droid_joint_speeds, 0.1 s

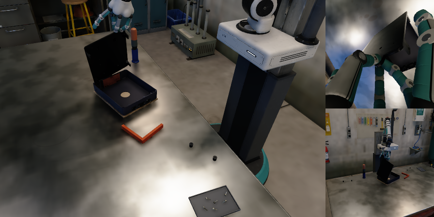R joints 23 23 103 -15 35 -117, 604 -270 337, 25 -27 -93, -21 92 -32, 2, tips 0 -9 145, 89 -29 145, 6 6 143, -6 7 143, -89 -29 145. Torso joints 760. Base. Camera 869 767 773, -34 -68 -65, -91 42 2

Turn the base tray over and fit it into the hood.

[0.16, 0.28, -0.62, 0.46, 0.51, -0.48, 1.00, 0.000, 0.011, -0.002, 0.000, 0.000, 0.000, 0.000, 0.000, 0.000, 0.000, 0.000, 0.000, 0.000, 0.000, 0.000, 0.000, 0.000, 0.000, 0.00]
